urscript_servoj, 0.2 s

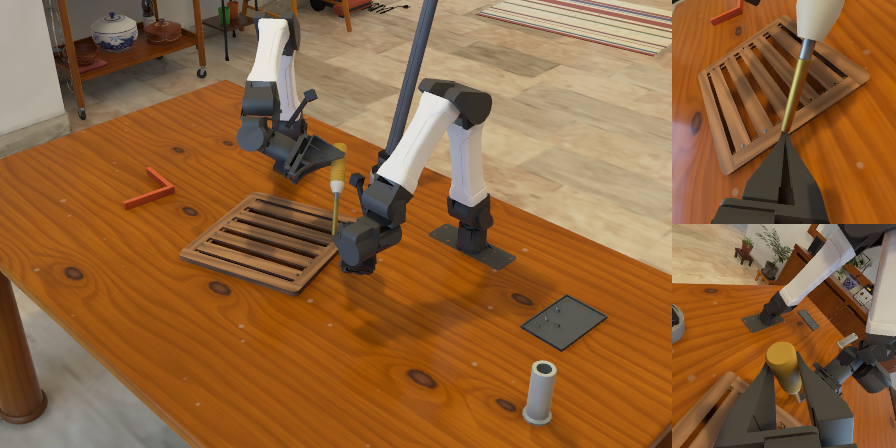R joints 39 13 105 36 24 71, 229 58 200, -43 82 -37, 48 56 68, 31. L joints 1 10 125 43 42 60, 324 145 74, 2 -74 -67, -85 35 -40, 0. Camera 1321 1198 1026, -58 -61 -54, -72 69 -2
servoj([0.6801, 0.2234, 1.8310, 0.6351, 0.4229, 1.2441]) # right
rq_move(149) # right
servoj([0.0120, 0.1719, 2.1799, 0.7502, 0.7411, 1.0493]) # left
rq_move(255) # left

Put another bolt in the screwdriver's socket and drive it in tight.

servoj([0.6800, 0.2234, 1.8310, 0.6327, 0.4239, 1.2441]) # right
rq_move(183) # right
servoj([0.0119, 0.1769, 2.1762, 0.7602, 0.7335, 1.0407]) # left
rq_move(212) # left
